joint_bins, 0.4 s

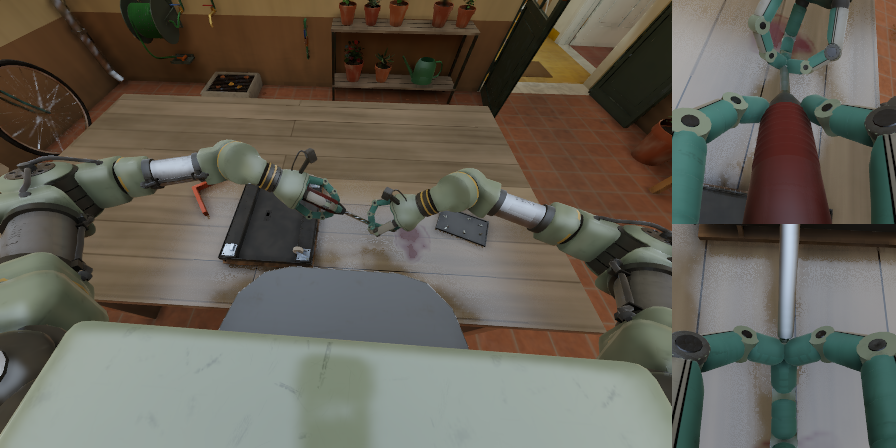R joints 57 48 -76 114 -106 56 -113, 425 -67 840, 2 71 -71, 88 -34 -32, 0, tips 0 -8 131, 6 4 131, -7 4 131. L joints 71 49 -88 115 -84 41 -94, 427 34 915, 0 -83 -56, -66 -42 62, 25, tips 0 22 145, 17 -10 145, -18 -9 145. Torso joints 344. Base. Camera 95 5 1365, 53 4 -85, 7 -100 0

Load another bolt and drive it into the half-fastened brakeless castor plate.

128 127 128 126 128 128 128 0 128 128 128 128 128 128 128 128 128 128 128 128 128 128 128 128 18 128 128 128 128 128 128 128 128 128 128 128 128 128
